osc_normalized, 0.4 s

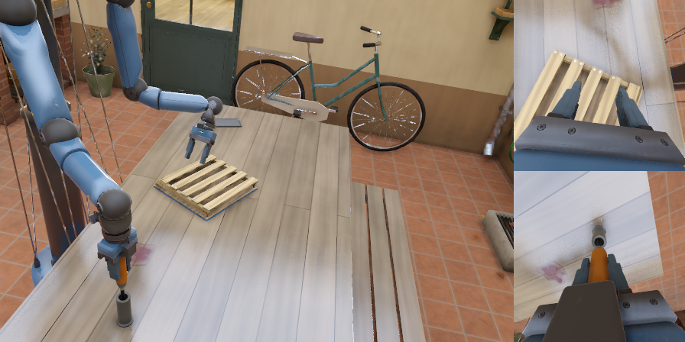R 582 -430 206, 0 0 -100, 0 -100 0, 30. L 419 211 177, 0 -56 -83, -100 0 0, 60. Base. Camera 1155 -1040 1065, -29 79 -54, 90 41 12

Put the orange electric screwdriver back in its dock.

[0.003, -0.001, -0.292, 0.000, 0.000, 0.000, 0.98, 0.000, 0.000, 0.000, 0.000, 0.000, 0.000, -0.27, 0.000, 0.000, 0.000]
